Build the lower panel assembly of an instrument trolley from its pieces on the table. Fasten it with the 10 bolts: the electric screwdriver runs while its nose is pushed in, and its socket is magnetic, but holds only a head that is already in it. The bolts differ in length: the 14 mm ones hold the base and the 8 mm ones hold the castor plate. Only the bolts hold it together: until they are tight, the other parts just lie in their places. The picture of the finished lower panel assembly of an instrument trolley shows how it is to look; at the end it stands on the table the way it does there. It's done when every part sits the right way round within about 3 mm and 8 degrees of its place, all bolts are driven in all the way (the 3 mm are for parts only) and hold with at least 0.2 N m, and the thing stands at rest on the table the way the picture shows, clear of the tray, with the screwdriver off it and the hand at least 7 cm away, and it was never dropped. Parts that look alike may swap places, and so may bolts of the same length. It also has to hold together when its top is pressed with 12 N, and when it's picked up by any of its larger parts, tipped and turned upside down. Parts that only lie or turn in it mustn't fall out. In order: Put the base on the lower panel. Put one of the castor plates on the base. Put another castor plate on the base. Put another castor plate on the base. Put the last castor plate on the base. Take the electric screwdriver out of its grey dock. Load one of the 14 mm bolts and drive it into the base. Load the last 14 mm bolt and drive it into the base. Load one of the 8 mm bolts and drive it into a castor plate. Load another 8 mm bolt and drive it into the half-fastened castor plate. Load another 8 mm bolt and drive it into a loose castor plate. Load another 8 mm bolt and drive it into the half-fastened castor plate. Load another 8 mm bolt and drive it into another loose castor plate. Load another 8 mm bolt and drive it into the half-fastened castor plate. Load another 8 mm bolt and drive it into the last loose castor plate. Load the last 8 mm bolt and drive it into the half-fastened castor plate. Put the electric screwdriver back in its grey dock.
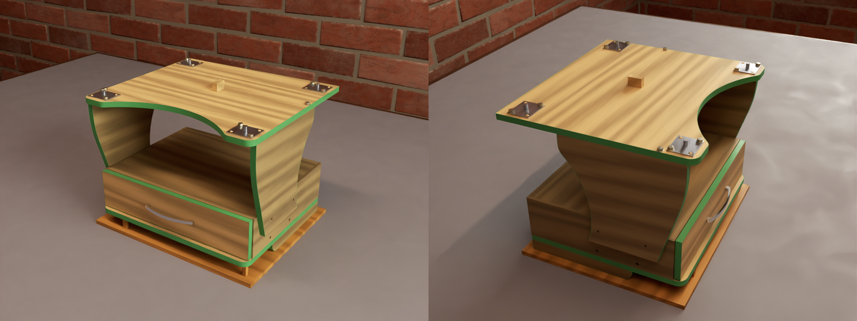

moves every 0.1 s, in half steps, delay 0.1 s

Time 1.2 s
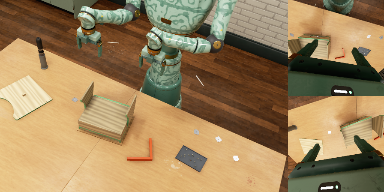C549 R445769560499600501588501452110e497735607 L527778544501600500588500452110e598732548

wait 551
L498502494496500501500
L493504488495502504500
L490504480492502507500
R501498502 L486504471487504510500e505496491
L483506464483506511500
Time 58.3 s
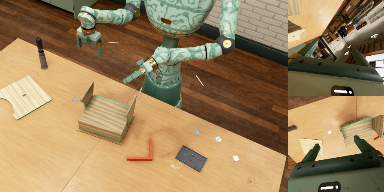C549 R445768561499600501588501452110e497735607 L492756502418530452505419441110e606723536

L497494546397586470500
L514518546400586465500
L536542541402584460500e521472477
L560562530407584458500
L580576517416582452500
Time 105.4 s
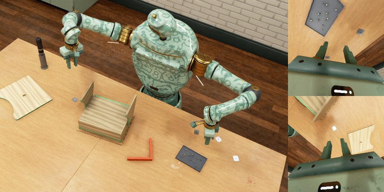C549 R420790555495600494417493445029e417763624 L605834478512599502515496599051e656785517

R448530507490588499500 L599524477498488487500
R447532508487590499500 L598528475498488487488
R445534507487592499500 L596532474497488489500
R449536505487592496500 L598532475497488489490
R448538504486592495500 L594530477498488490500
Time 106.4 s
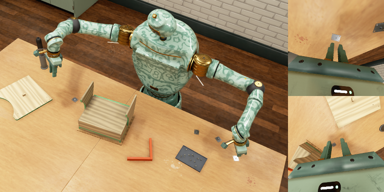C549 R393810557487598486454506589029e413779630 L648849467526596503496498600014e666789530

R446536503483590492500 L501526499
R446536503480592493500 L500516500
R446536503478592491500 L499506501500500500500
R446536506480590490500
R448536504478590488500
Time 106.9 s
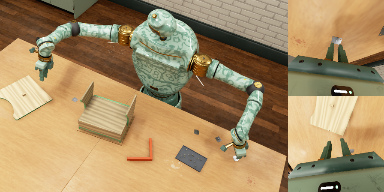C549 R379819556482597482535523591029e413785631 L648854467527596502496499600014e665789529

R448538504478588488500
R448538507477590487500
R448536507477590487500
R449536505475588486500
R449534503475588486500
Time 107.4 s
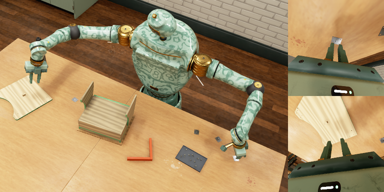C549 R364829557478595479591528530029e413791630 L648854467527596502496499600014e665789529

R448534501474588484500
R446534500474588484500
R449532500474584484500
R452532502474580484500
R462532503477566487500
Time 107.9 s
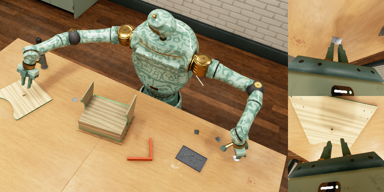C549 R349839558474594476586511451029e413796625 L648854467527596502496499600014e665789529

R475532501484544491500
R486530501493524496500
R496528499
R500522500e500502503
R499514501
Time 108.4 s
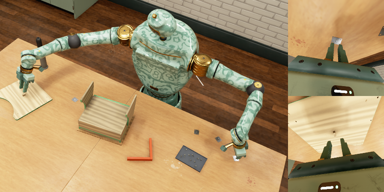C549 R344847558473593475569500427029e414801621 L648854467527596502496499600014e665789529

hold
hold
R503500500
R501500501
hold
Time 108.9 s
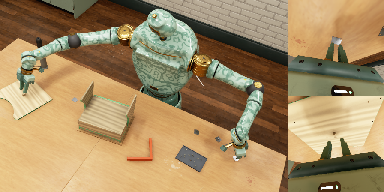C549 R344849558473593475569500427029e414800622 L648854467527596502496499600014e665789529

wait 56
R500500500
R500504500
R499512501
R497520503
R497526503
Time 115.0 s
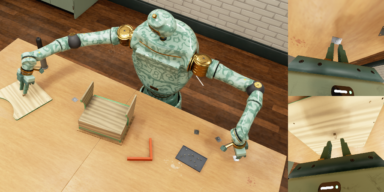C549 R344850559473593475569500427029e414801621 L648854467527596502496499600014e665789529

R499526501
R500524500
R501520499
R500512500
R500506500
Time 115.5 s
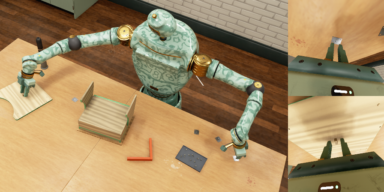C549 R343857558473593475569500427029e414804620 L648854467527596502496499600014e665789529

R500502503
hold
hold
R500500500500498500471
hold
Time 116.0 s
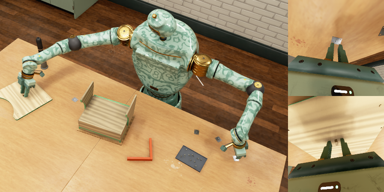C549 R343857559473593475569500427029e415804620 L648854467527596502496499600014e665789529

hold
hold
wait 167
R501494501
R500488500
R500474500
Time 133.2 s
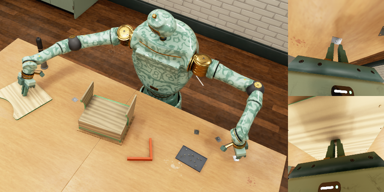C549 R343857559473593475569500428007e415804620 L648854467527596502496499600014e665789529

R499454501
R501440501499498501500
R507440498500492500500
R520444496500482500500
R538444491499464499500
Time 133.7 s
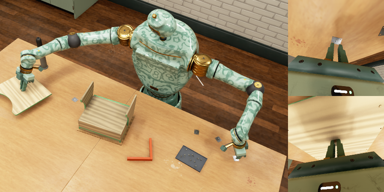C549 R344845558474593473572501431007e414800621 L648854467527596502496499600014e665789529

R553442489500450500500
R561440483500442500500
R566442481500438500500
R567440480499436499500
R567438482499436499500
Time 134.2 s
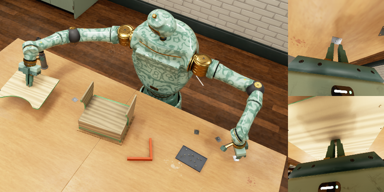C549 R359831554489593465596501473007e413795627 L648854467527596502496499600014e665789529

R566436481499438499500
R564438480500438500500
R563436478500436500500
R563436478500436500500
R562434476500438500500
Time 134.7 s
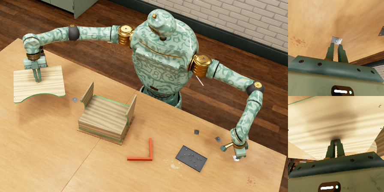C549 R376815548511593464595501530007e413788624 L648854467527596502496499600014e665789529

R567434471500436500500
R572436468500434500500
R578444468500430500500
R587456466500424500500
R592470464500422500500
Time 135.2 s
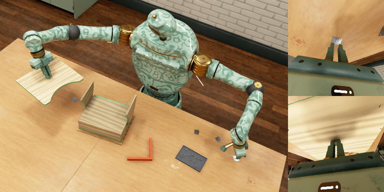C549 R396800541529593477560501580007e415777612 L648854467527596502496499600014e665789529

R593484466500426500500
R593492466501430499500
R593498466501434499500 L501498501
R594498464499436499500
R593500463499436499500
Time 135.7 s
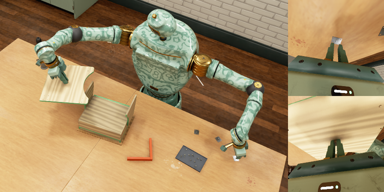C549 R421797532537593501498500600007e420770598 L648854467527596502496499600014e665789529

R592502464500438500500
R592506464500438500500
R592506467500436500500
R590504468500436500500
R590504469500438500500
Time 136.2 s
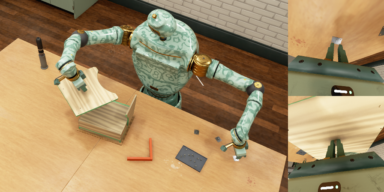C549 R445799523530593521442500582007e430765583 L648854467527596502496499600014e665789529

R592504467499438499500
R586504470499440499500
R575506476500448500500
R556510483500460500500
R533516490499478499500
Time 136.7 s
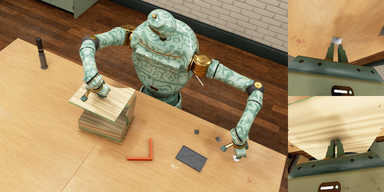C549 R466801516515593534409500541007e446760568 L648854467527596502496499600014e665789529

R512520495499492499500
R504522498
R501518501
R501510501
R500504503
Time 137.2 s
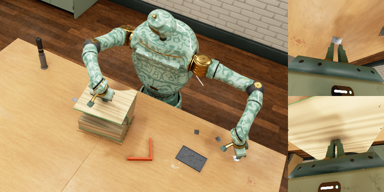C549 R469807515513593534406501535007e448763565 L648854467527596502496499600014e665789529

hold
hold
hold
hold
R499498501
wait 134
R501498501
R501500501
R500502500
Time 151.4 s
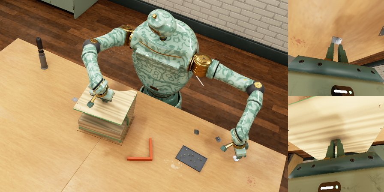C549 R469808515513593534406501535007e447764565 L648854467527596502496499600014e665789529

R500504500
R499504501
R500504503
R500502503
R501502501
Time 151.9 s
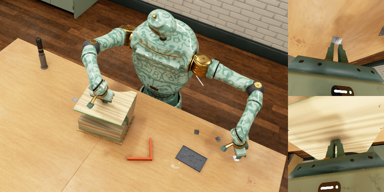C549 R469809515513593534406501535007e447765565 L648854467527596502496499600014e665789529

hold
R501500501
R500500503
R500502503
hold
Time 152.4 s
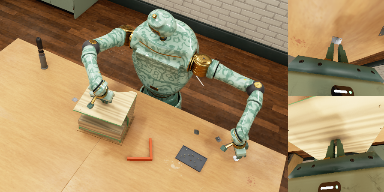C549 R469810515514593534406501535007e446766565 L648854467527596502496499600014e665789529

R500498500
hold
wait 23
R500498503
hold
hold
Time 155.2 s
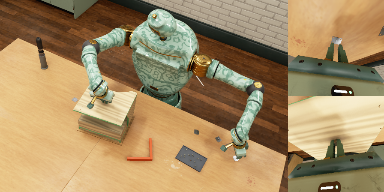C549 R469810515513593534406501535007e446766565 L648854467527596502496499600014e665789529

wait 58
R501498501500500500521
hold
hold
R499500501
R499498501
R499492501
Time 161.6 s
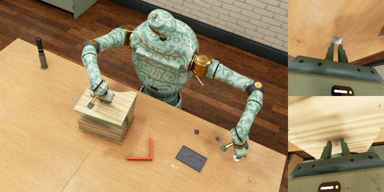C549 R469810515513593534406501535028e446766565 L648854467527596502496499600014e665789529

R499484501
R497474500
R490464502500498500503
R476460505497498500500
R458456511494498500491
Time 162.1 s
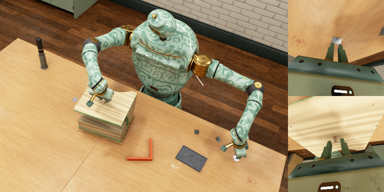C549 R468805515513593535406501534031e448762566 L648854467527596502496499600014e665789529

R439450517493496502500
R425446521493494502487
R416448521493494502500
R411460527490494502496
R407482540489494503500
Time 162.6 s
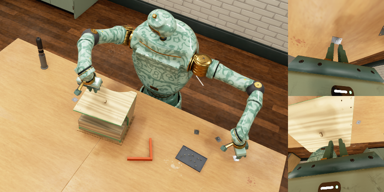C549 R452792519511595529405502531018e445753573 L648854467527596502496499600014e665789529

R413512551489492503500
R433546556489492503500
R456572555489494503500
R473584554490494502500e430566572
R481588553492494503500 Le500500500
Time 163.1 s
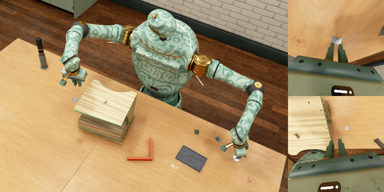C549 R432799531507598520403502524014e428757591 L648854467527596502496499600014e665789529

R481588553493494502500e451564566
R480578555490494502500 Le499488499
R479588553493496502500
R480582546492496503500
R481588551493494502500
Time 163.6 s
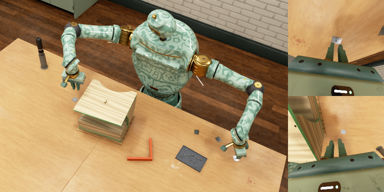C549 R427822545504599512402502519014e416772609 L648854467527596502496499600014e665789529

R480584549493494502500
R478584548493494502500
R479576541493496502500
R486562528494498500500
R492550517496498502500
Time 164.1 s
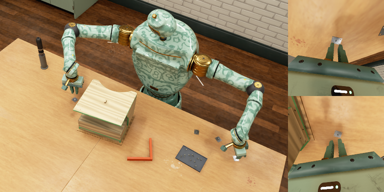C549 R421845557502600506401501514014e413784624 L648854467527596502496499600014e665789529

R498540509
R499530504
R499520501
R500510503
R501502501
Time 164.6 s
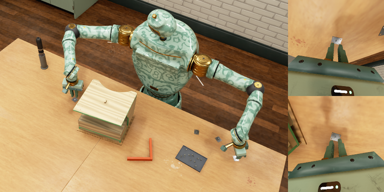C549 R420855559501600504401500513014e413788627 L648854467527596502496499600014e665789529

hold
hold
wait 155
L500502500500502500500
L501506499
L503508500
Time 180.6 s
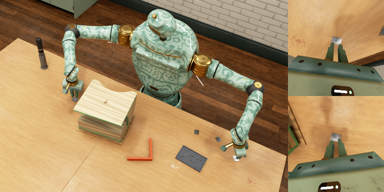C549 R420855559501600504401500513014e413788627 L648854467527596502496499600014e665789529

L501510501
L501510501
L500510500
L500508500
L500506500
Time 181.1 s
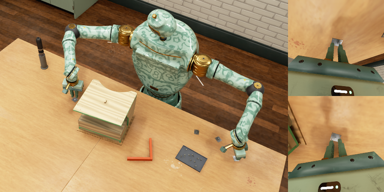C549 R420855559501600504401500513014e413788627 L649857466527596502497499600014e665789529

L500504503
L500504503
hold
L500502500
L500502500
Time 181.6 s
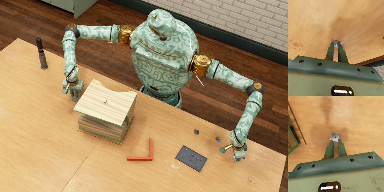C549 R420855559501600504401500513014e413788627 L648859467527596502497499600014e665790528

L501504501
L500500500
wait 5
L501500501500500500486
hold
hold
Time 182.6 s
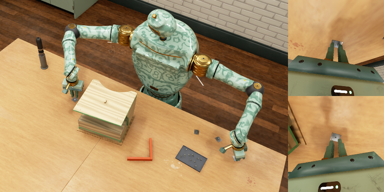C549 R420855559501600504401500513014e413788627 L648859466527596502497499600009e665790528

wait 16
L501498501
L501494501
L500484500
L499470499
L493462499500502500500
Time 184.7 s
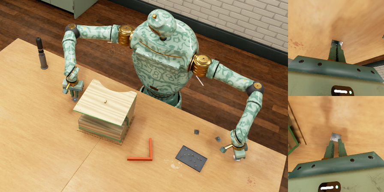C549 R420855559501600504401500513014e413788627 L649857467527596502497499600003e665789529

L476462503501510501500
L453466504502516504500
L427470507503524506500
L407472508503532506500
L399472511503536506500
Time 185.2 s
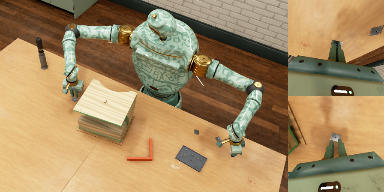C549 R420855559501600504401500513014e413788627 L639848467525597500508498600003e664789528

L394472512505536507500
L393470514505534507500
L394466512503536506500
L396464511502536504500
L396462511502536504500e455484454
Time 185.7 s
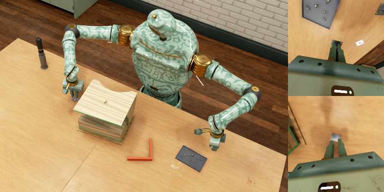C549 R420855559501600504401500513014e413788627 L612841470519598495540496592003e657788518

L397464512502536507500
L399462516500536506500
L398466518502536504500
L396464517500536503500
L397466515499536504500
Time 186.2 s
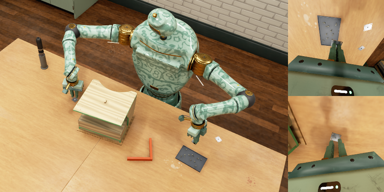C549 R420855559501600504401500513014e413787627 L585831474513599491568498574003e644784506

L397464512499536504500
L399466511499536504500
L396464511497536503500
L399462514497536503500
L403462515497536503500
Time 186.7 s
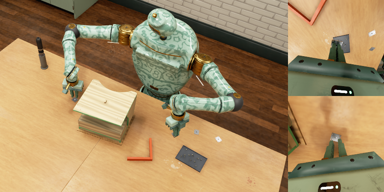C549 R420855559501600504401500513014e413787627 L558822477507599486588500548003e624779496

L402464514496536502500
L399466511496536502500
L394470510496536502500
L393470511496536502500
L393470514493536502500
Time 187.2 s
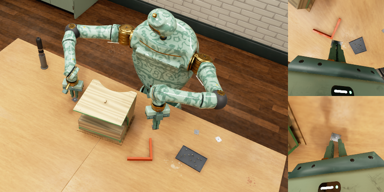C549 R420855559501600504401500513014e413787627 L531813480502598482599501516003e601771493

L393468517493536502500
L399466516492536500500
L403464512492536500500
L406466509492534500500e417484530
L413472507493530499500
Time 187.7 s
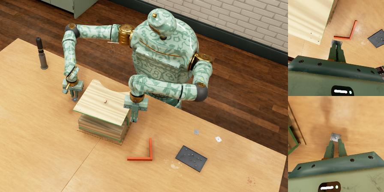C549 R420855559501600504401500513014e413787627 L504805484496597477599501483003e577764498

L432488503494522500500
L459500501496514502500
L483514501
L494520500499502501500
L500518500
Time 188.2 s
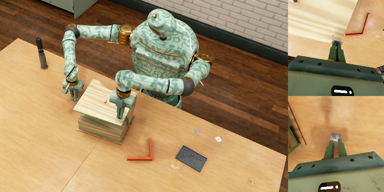C549 R420855559501600504401500513014e413788627 L489803485492596475594499466003e563763504

L501508499
hold
hold
L501500501
hold
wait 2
